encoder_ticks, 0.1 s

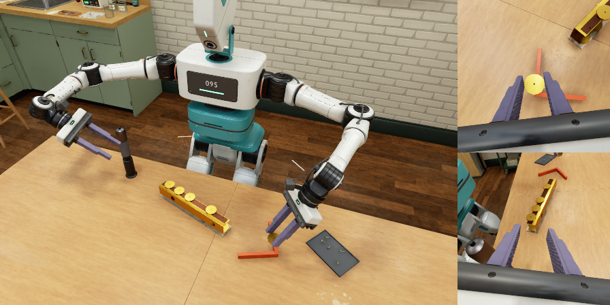R joints 83 64 -78 78 -38 90 -67, 460 -251 217, -15 82 -56, 97 0 -26, 50. L joints 91 70 -94 86 -69 65 -44, 537 359 115, 27 -41 -87, -82 -58 2, 38. Torso joints 291. Base. Camera 1102 401 895, -73 -25 -64, -34 94 2
2991,2779,1156,2938,1610,3070,1291,50,3081,2850,982,3031,1261,2792,1552,38,291,0,0,2048

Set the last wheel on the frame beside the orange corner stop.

2993,2779,1161,2939,1608,3074,1299,50,3083,2828,976,3080,1271,2780,1550,28,286,0,0,2048
